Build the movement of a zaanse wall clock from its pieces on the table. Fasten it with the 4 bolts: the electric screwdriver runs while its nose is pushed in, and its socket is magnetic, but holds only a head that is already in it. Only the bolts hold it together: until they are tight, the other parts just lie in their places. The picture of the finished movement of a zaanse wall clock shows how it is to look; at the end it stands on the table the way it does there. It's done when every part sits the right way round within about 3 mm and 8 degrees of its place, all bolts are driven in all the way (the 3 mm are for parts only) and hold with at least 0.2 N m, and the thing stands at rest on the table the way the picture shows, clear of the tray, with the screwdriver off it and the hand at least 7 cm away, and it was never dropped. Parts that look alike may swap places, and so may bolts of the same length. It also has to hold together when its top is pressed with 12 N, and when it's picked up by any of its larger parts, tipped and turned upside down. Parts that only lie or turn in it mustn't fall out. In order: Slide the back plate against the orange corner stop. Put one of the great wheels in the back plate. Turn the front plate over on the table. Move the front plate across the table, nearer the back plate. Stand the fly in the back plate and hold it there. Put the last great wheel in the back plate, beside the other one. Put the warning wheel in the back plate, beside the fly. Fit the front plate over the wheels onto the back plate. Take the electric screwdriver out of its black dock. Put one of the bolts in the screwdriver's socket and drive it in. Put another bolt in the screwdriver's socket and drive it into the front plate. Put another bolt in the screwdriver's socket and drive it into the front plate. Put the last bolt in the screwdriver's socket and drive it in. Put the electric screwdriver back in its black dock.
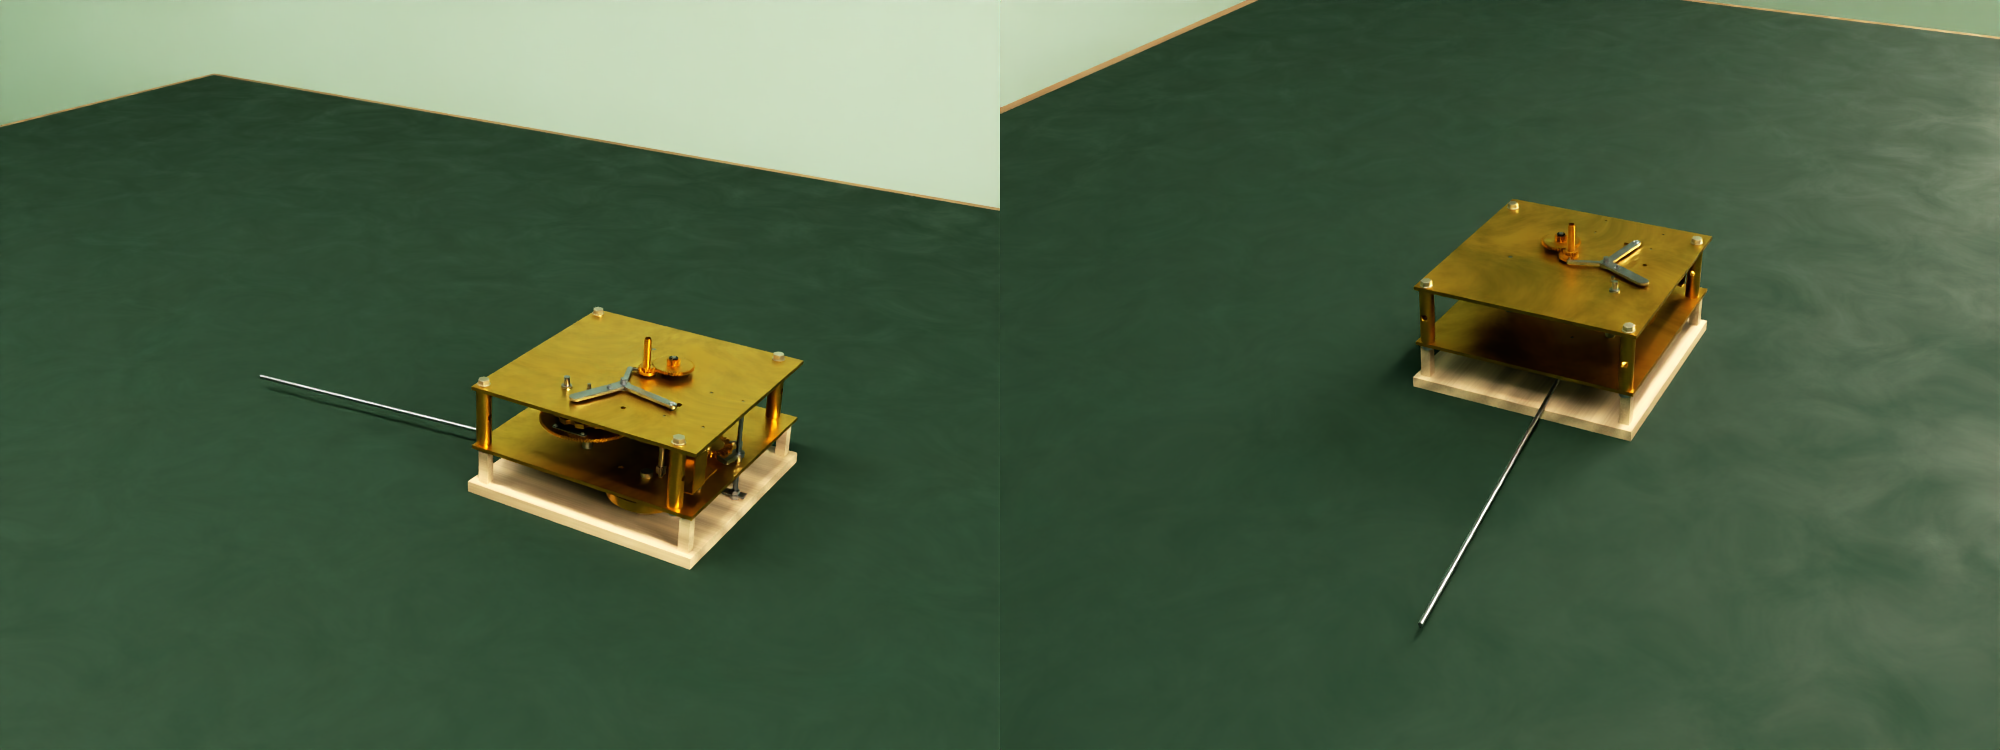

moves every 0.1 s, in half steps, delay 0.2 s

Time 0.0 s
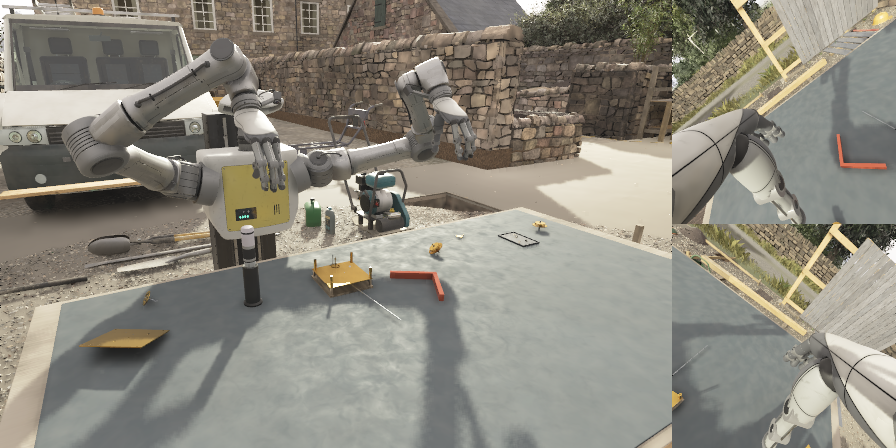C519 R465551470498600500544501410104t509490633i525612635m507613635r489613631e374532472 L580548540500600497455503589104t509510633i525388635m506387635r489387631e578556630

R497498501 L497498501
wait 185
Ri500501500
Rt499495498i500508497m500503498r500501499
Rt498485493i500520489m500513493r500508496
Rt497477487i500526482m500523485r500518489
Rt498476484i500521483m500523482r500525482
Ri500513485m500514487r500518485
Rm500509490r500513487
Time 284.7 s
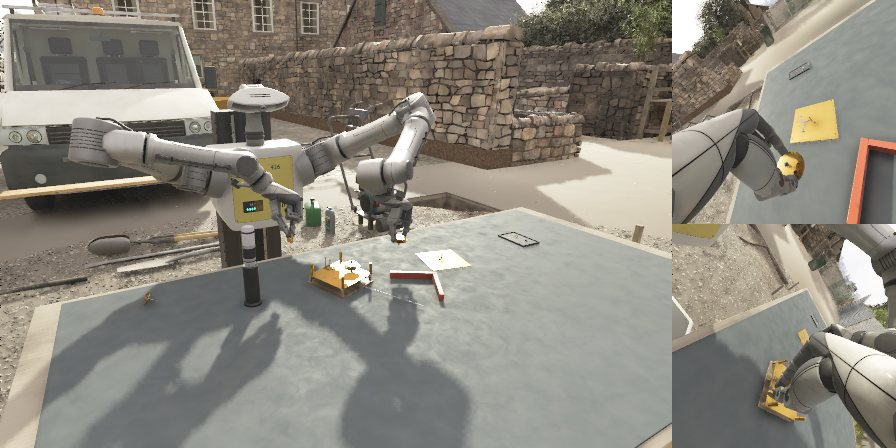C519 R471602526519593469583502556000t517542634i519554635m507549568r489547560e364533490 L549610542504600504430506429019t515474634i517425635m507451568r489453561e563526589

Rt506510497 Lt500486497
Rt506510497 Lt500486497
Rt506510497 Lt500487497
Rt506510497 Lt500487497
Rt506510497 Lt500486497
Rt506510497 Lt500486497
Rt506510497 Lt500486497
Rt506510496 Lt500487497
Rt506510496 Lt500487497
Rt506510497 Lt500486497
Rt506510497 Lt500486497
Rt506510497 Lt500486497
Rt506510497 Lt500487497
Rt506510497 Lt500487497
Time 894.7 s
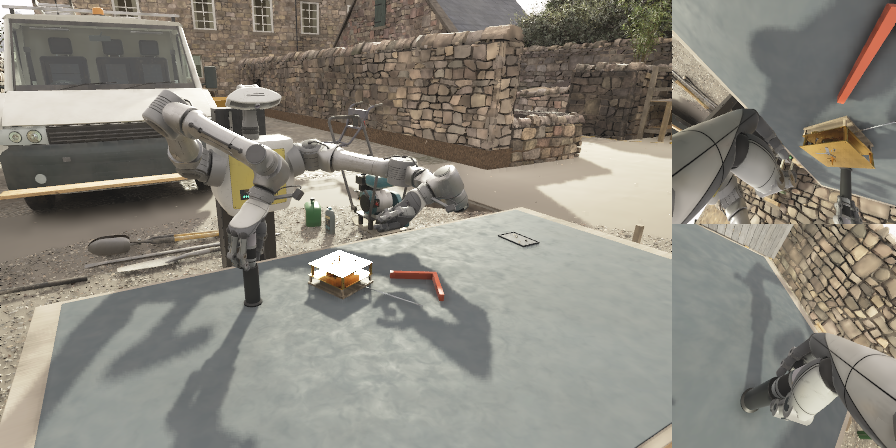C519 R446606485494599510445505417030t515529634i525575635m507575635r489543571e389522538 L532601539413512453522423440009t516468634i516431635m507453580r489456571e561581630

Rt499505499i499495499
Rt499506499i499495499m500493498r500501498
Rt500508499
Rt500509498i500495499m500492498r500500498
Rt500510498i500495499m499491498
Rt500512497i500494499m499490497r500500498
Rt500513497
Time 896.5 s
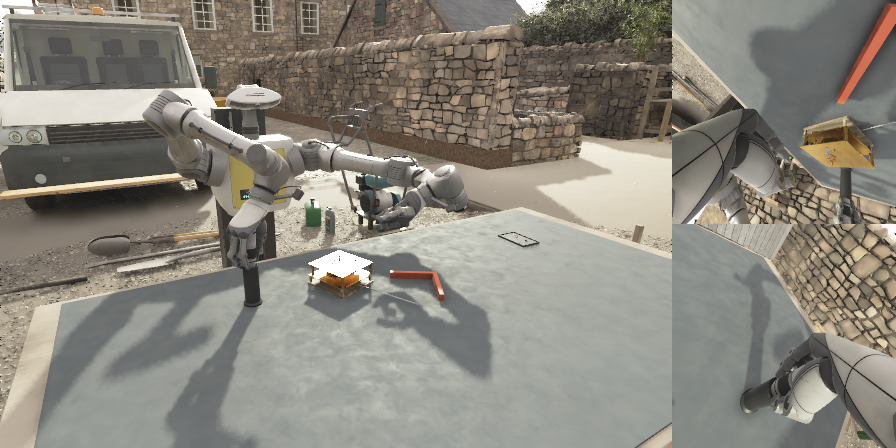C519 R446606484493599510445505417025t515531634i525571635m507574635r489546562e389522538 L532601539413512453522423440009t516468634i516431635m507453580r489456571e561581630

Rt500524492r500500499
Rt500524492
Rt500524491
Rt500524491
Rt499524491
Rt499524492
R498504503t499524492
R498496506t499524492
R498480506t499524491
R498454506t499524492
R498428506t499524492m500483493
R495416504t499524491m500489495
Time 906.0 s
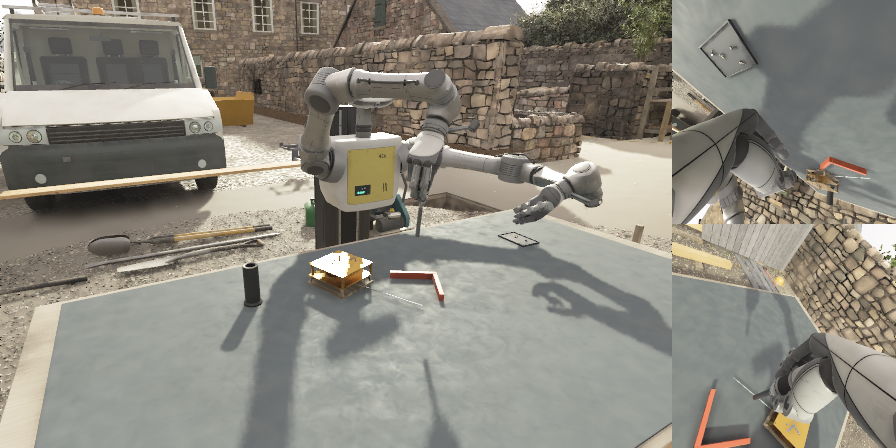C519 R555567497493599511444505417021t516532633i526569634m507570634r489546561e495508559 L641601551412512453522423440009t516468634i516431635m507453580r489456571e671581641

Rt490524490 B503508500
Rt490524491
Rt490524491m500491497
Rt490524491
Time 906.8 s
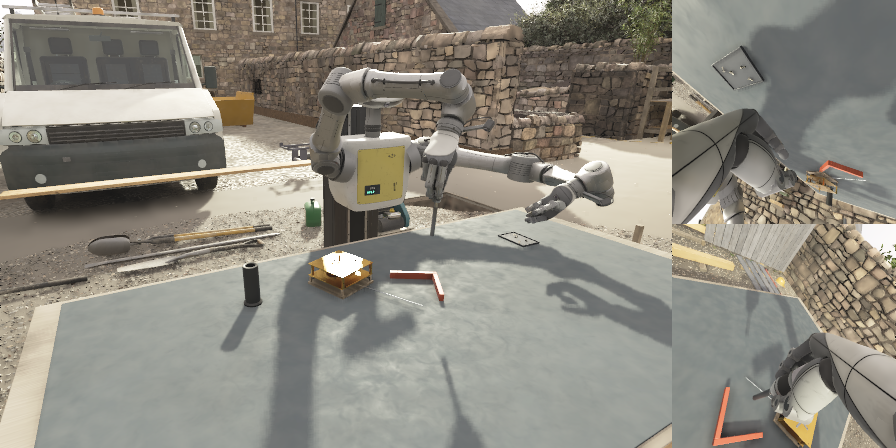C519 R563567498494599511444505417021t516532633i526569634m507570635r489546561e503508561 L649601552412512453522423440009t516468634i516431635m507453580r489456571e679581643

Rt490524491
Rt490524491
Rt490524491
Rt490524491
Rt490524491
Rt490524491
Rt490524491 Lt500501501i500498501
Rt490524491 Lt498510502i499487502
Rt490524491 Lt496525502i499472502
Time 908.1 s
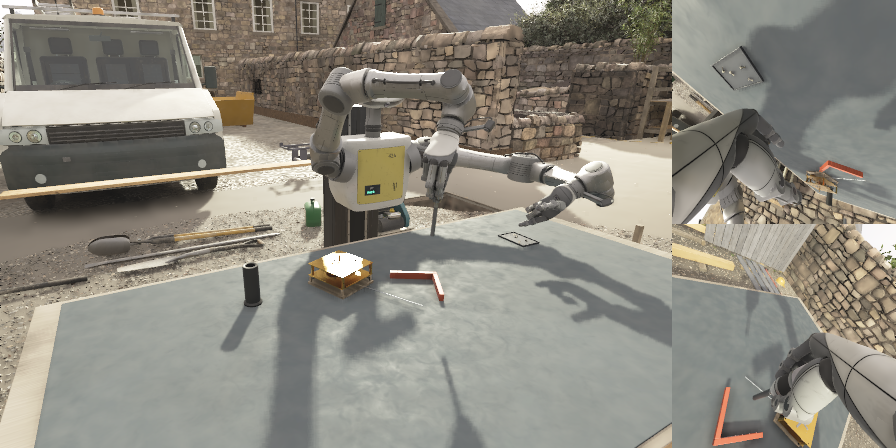C519 R563567498493599511444505417021t516532633i526569634m507570635r489546561e503508560 L649601552412512453522423440055t511497636i515398637m507453580r489456571e679581642

Rt490524491
Rt490524491
Rt490524491
Rt490524491
Rt490524491
Rt490524491
Rt490524491
Rt490524491
Rt490524491 L496492502t500498501i500499500
Rt490524491 L496480502
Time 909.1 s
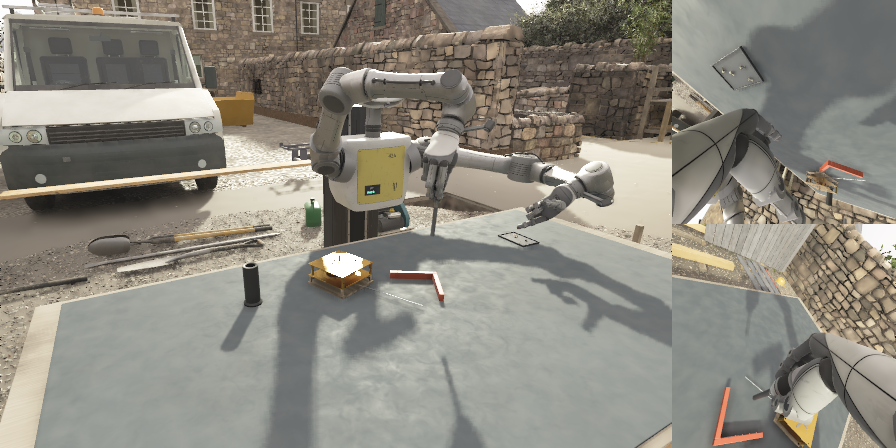C519 R563567498493599511444505417021t516532633i526569634m507570635r489546561e503508560 L649601552412512453522423440073t509510633i516390635m507453580r489456571e679581642

Rt490524491 L498470503501500498500t500497501i500501500
Rt490524491 L498466506502500497500t500490502i500509502m500500499r500500499
Rt490524491 L498472511503502492500t500478503i500521504m500500497r500500497
Rt490524491 L498486513505504489500t501462501i501537503m500500496
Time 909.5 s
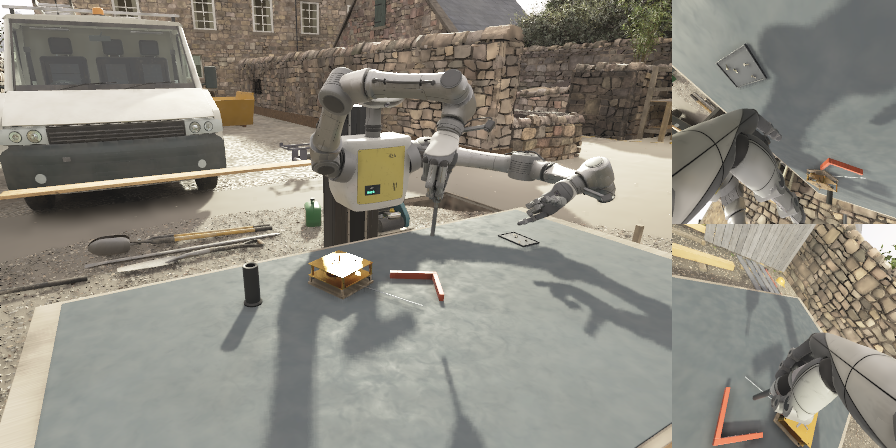C519 R563567498493599511444505417021t516532633i526569634m507570635r489546561e503508560 L649597552413513453521423440070t509508634i516391635m507453580r489456571e679580642

Rt490524491 L501496517506502487500t501465498i502535500r500500497
Rt490524491 L499500519506502487500t501467494i503533495m500500497r500500497
Rt490524491 L499500519506504487500t498487496i501512496m500500497r500500497
Rt490524491 L501498517506504487500t499485493i502513492m500500497r500500497
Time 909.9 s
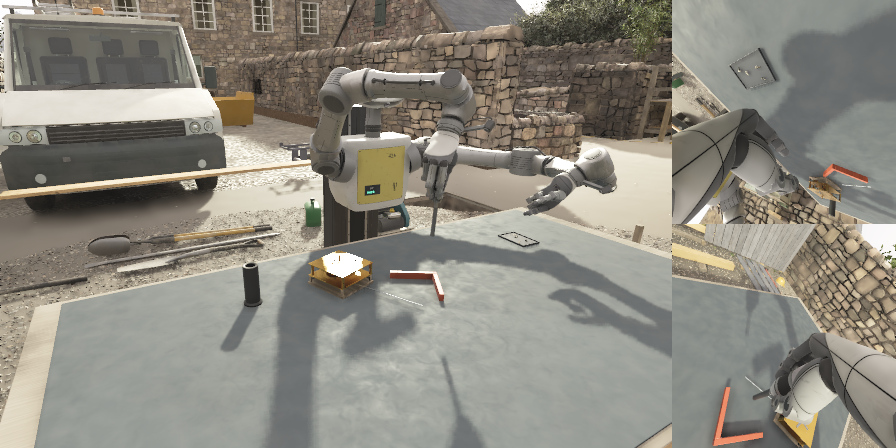C519 R563568498493599511444505417021t516532633i526569634m507570635r489546561e503508560 L650595555413521455514424437013t515470635i518429638m507453576r489456568e680575643

Rt490524491 L501498517506502487500t498495495i501503495m500500497r500499497
Rt490524491 L501498517506502487500t498489493i501509493m500500497r500499497
Rt490524491 L499498516506504487500t495531502i497475499m500500503r500500507
Rt490524491 L499498516506504487500t496523498i498479494r500502507
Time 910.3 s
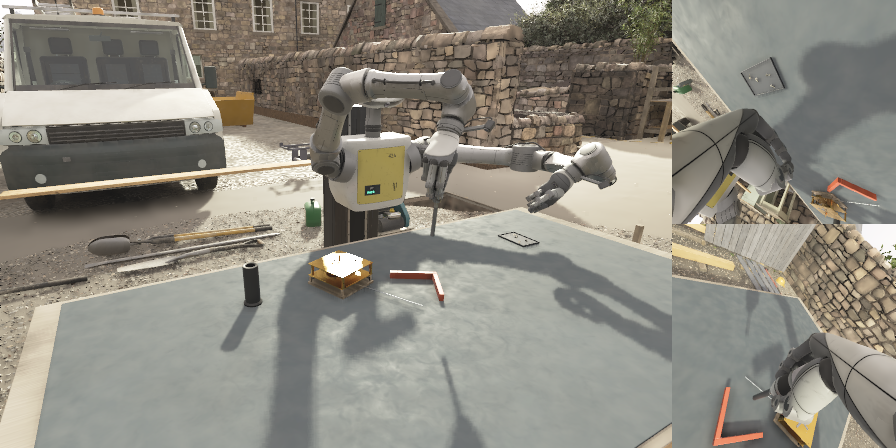C519 R563567498493599511444505417021t516532633i526569634m507570635r489546561e503508560 L651595559415531458506426433000t518456629i520443631m507453572r489456564e681572645

Rt490524491 L499498516506502487500t498516494i498483495r500501506
Rt490524491 L499498519506502487500t500503492i499494495m500500506r500500502
Rt490524491 L499496519506504487500t498509501i499501498
Rt490524491 L498496518506504487500t499509501i500502499r500500501
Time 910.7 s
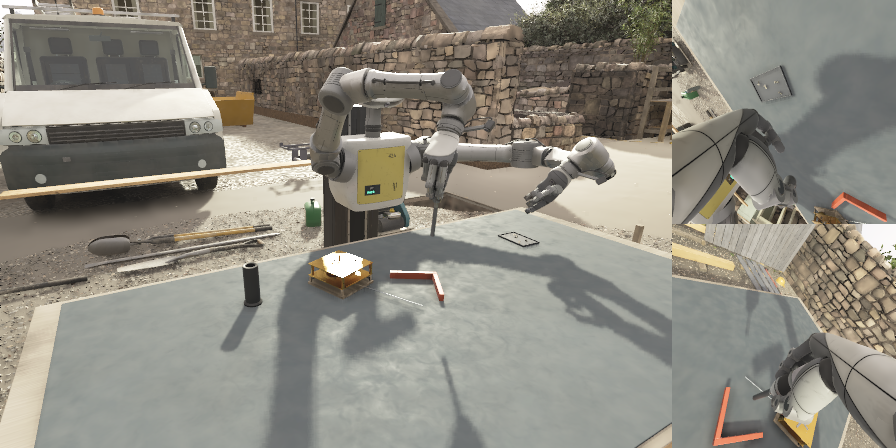C519 R563568498493599511444505417021t516532633i526569634m507570635r489546561e503508560 L651596562417540461498429430022t515476625i518423625m507453576r489457570e681569646

Rt490524491 L497496515506502487500t500503498i501505500m500500501
Rt490524491 L499498516506502487500t502494495i501505500
Rt490524491 L501500520507504486500t502490497i501505500
Rt490524491 L501502524507504483500t502489499i500505500
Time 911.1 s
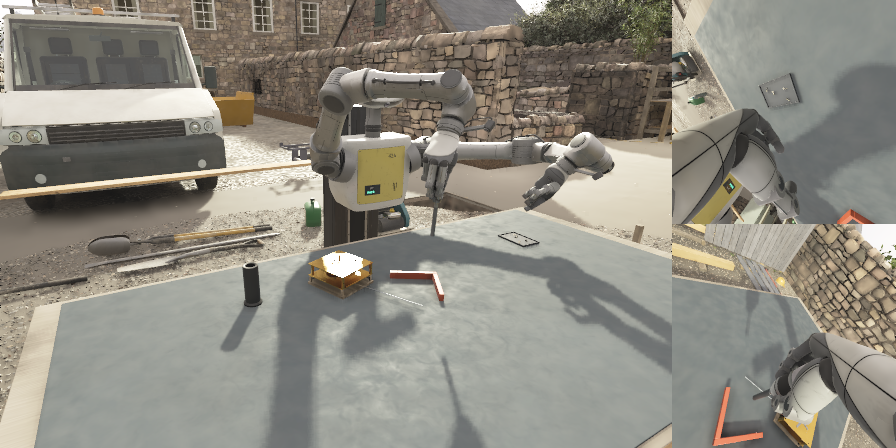C519 R563567498493599511444505417021t516532633i526569634m507570635r489546561e503508560 L652596566421549465490432427027t514483624i518426624m507453580r489457571e681565647

Rt490524491 L502504530508506477500t501490500i500505500
Rt490524491 L502506537513506470500t501490500i500505500e497466505
Rt490524491 L502510547516508462500t500498500i501504499e496448509
Rt490524491 L498512557517510453500t501489496i503514494m500500497r500499498e492434512
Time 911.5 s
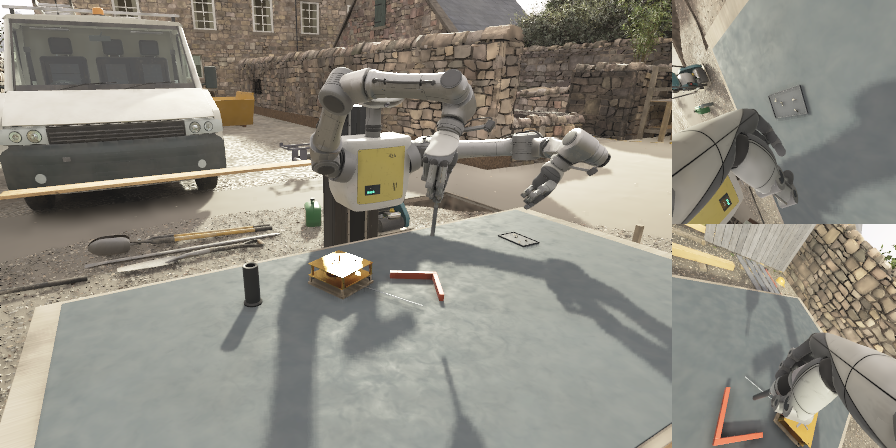C519 R563567498493599511444505417021t516532633i526569634m507570635r489546561e503508560 L653598571427562471478439424012t516470622i518432624m507453580r489457571e682562649

Rt490524491 L498518561517510449500t502480492i505523488m500500496r500500497e488428511
Rt490524491 L499526562518510447500t502477491i504522487r500500497e485436504
Rt490524491 L501530563518510447500t501485495i502509495m500500497r500500497
Rt490524491 L499536562518510447500t499506504i498489506m500500502r500500503e482460491
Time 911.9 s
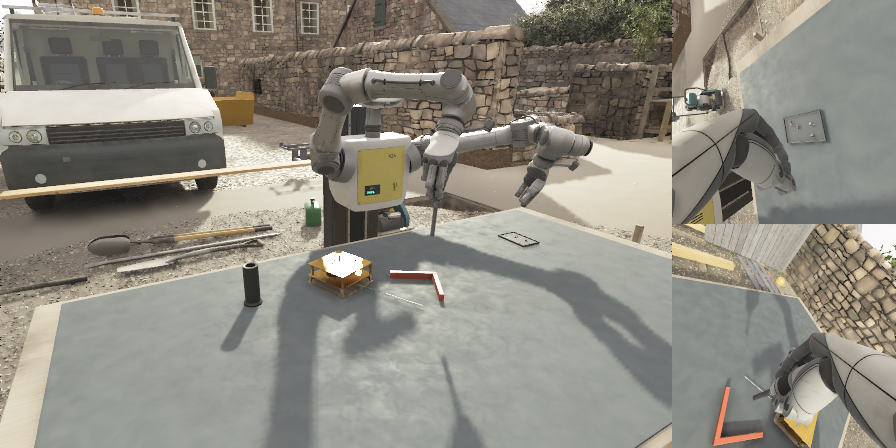C519 R563567498493599511444505417021t516532633i526569634m507570635r489546561e503509560 L655602584451586483456459420000t519458618i521446618m507453577r489456569e681548654

Rt490524491 L499538559517510449500e475454483
Rt490524491 L498534554515510452500m500501503e471450476
Rt490524491 L499526545511508462500m500500502e472458474
Rt490524491 L499518533508506474500e478472476
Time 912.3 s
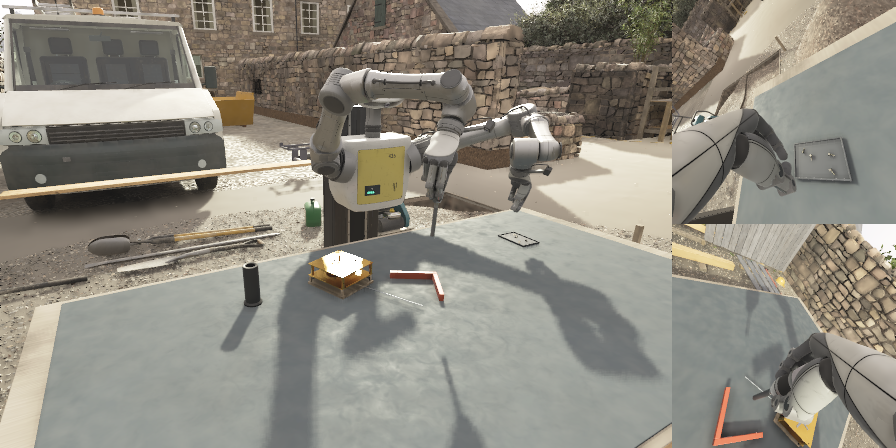C519 R563568498493599511444505417021t516532633i526569634m507570635r489546561e503509560 L657610597486599496441488420000t518461622i519437623m507453578r489457571e678538654

Rt490524491 L498510521506504484500m500499501
Rt490524491
Rt490524491
Rt490524491
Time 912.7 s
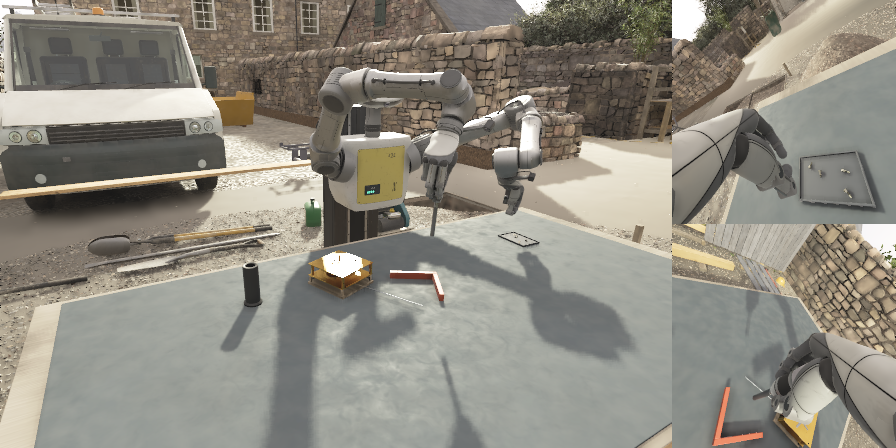C519 R563567498493599511444505417021t516532633i526569634m507570635r489546561e503508560 L658614603503600501437503423003t517463622i519435624m507453580r489457571e674531651

Rt490524491
Rt490524491
Rt490524491
Rt490524491
Rt490524491m500491496
Rt490524491
Rt490524491
Rt490524491
Rt490524491
Rt490524491
Rt490524491
Rt490524491
Rt490524491
Rt490524491
Rt490524491
Rt490524491
Rt490524491
Rt490524491
Rt490524491
Rt490524491
Rt490524491
Rt490524491
Rt490524491
Rt490524491
Rt490524491
Rt490524491
Rt490524491
Rt490524491
Rt490524491
Rt490524491
Rt490524491
Rt490524491
Rt490524491
Rt490524491
Rt490524491
Rt490524491
Rt490524491
Rt490524491
Rt490524491
Rt490524491
Rt490524491
Rt490524491 L499494502
Rt490524491 L499486502
Rt490524491 L501478496e491486496
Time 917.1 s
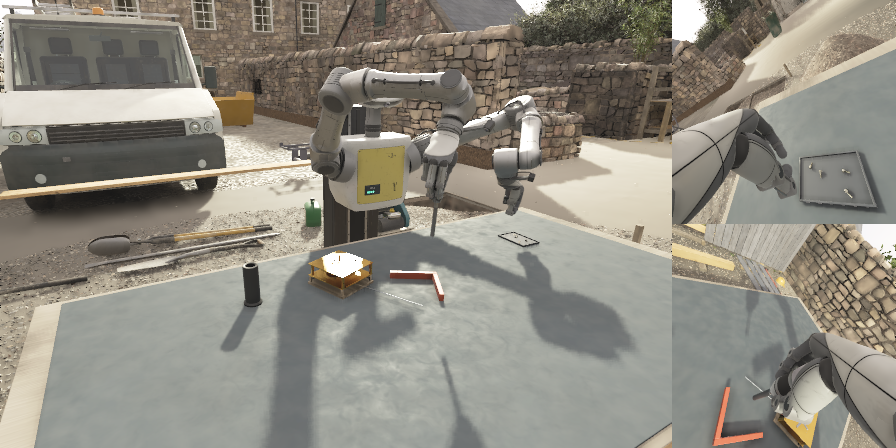C519 R563567498494599511444505417021t516532633i526569634m507569634r489546561e503508560 L658614603503600502437503423003t517463622i519435624m507453580r489457571e673531650

Rt490524491 L505476489500502500500e483474493
Rt490524491 L512494475500508500500
Rt490524491 L522526457500514500500e489510466
Rt490524491 L526548450497516501500
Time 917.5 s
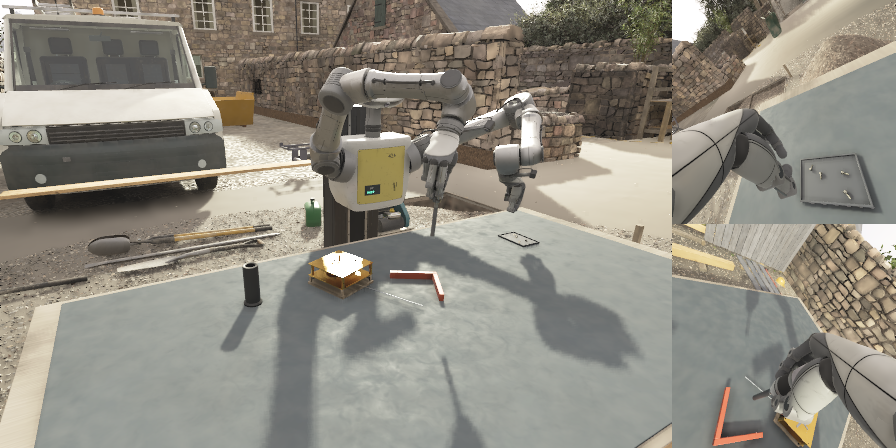C519 R563567498493599511444505417021t516532633i526569634m507569634r489546561e503509560 L658610602502600502436503423003t517463622i519435624m507453580r489457571e672528650

Rt490524491 L526550455497514501500
Rt490524491 L518538466498512499500
Rt490524491 L509526479498508499500
Rt490524491 L504514491
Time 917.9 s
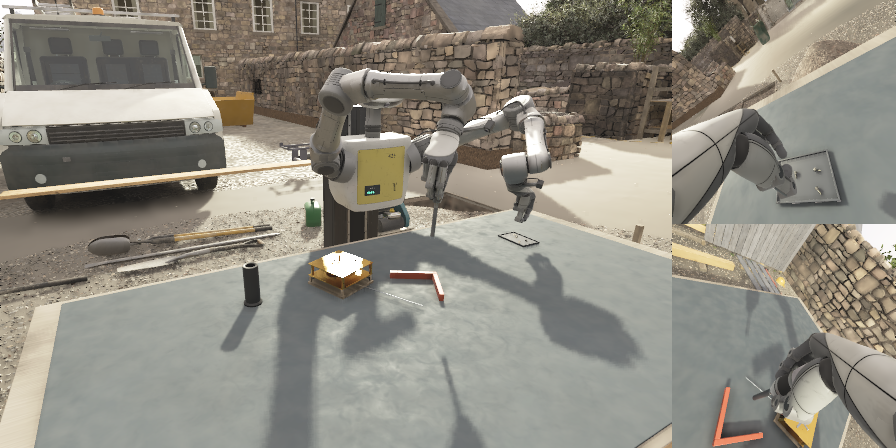C519 R563568498493599511444505417021t516532633i526569634m507569634r489546561e503509560 L664618592502600501429502430003t517463622i519435624m507453580r489457571e670532644

Rt490524491
Rt490524491
Rt490524491
Rt490524491
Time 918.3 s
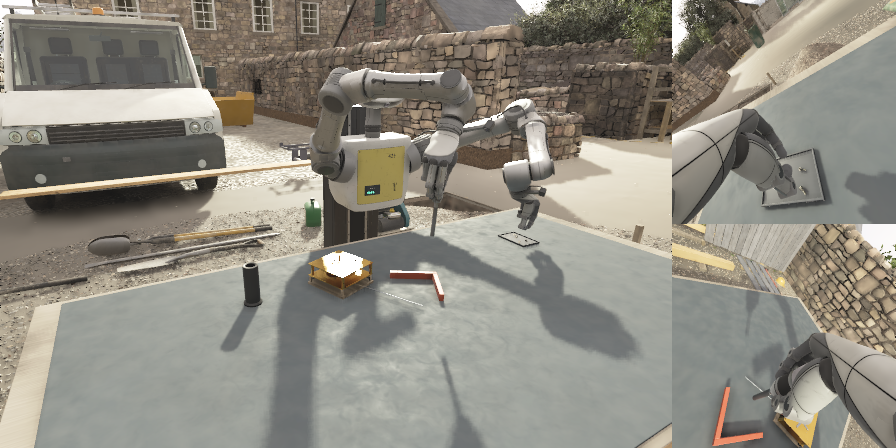C519 R563567498494599511444505417021t516532633i526569634m507569634r489546561e503509561 L666622589502600501427502432003t517463622i519435624m507453580r489457571e670534641

Rt490524491
Rt490524491
Rt490524491
Rt490524491
Rt490524491
Rt490524491
Rt490524491
Rt490524491
Rt490524491
Rt490524491
Rt490524491
Rt490524491
Rt490524491
Rt490524491
Rt490524491
Rt490524491
Rt490524491
Rt490524491
Rt490524491
Rt490524491
Rt490524491
Rt490524491
Rt490524491
Rt490524491
Rt490524491
Rt490524491
Rt490524491
Rt490524491
Rt490524491
Rt490524491
Rt490524491
Rt490524491
Rt490524491
Rt490524491
Rt490524491
Rt490524491
Rt490524491
Rt490524491
Rt490524491
Rt490524491
Rt490524491
Rt490524491
Rt490524491
Rt490524491
Rt490524491 L497502501
Rt490524491 L498510499
Rt490524491 L501522498
Rt490524491i499491497 L505534496498500499500
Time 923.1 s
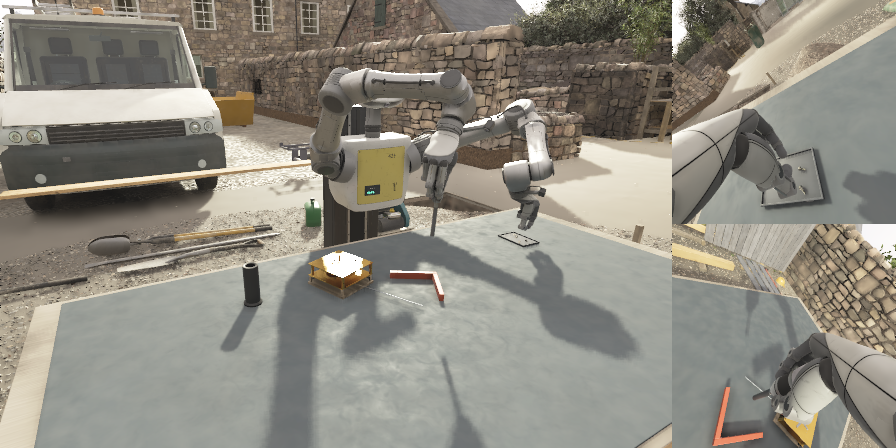C519 R563567498494599511444505417021t516532633i526569634m507569634r489546561e503509561 L665623589502600501426502432003t517463622i519435624m507453580r489457571e670534641

Rt490524491 L505536496
Rt490524491 L503530499
Rt490524491i498492498 L499518502
Rt490524491 L496510502
